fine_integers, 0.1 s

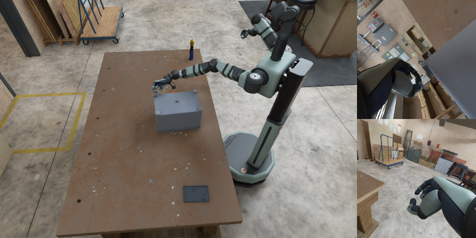R 523 -480 258, 52 27 -81, 68 -71 20, 5, tips 14 26 91, 15 52 92, 5 36 62, -8 34 55. L 611 519 221, -41 88 -23, -91 -42 -1, 0, tips 15 -34 90, 16 -45 91, 6 -37 58, -9 -35 52. Base. Camera -266 1296 1251, 43 -51 -75, -76 -65 0
52295,-47980,25847,-26968,-11871,-9588,538,1448,2631,9060,1513,5235,9168,540,3623,6240,-821,3366,5526,61101,51928,22101,-17297,11004,13571,0,1461,-3384,8999,1580,-4460,9128,561,-3689,5816,-868,-3490,5161,0,0,0

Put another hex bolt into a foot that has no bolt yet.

52296,-47957,25858,-26975,-11879,-9579,484,1459,2680,9062,1512,5236,9163,538,3625,6251,-823,3363,5459,60996,51891,21672,-17673,11215,13234,2,1510,-3480,9019,1595,-4309,9061,555,-3706,5763,-867,-3489,5133,4,-13,-3
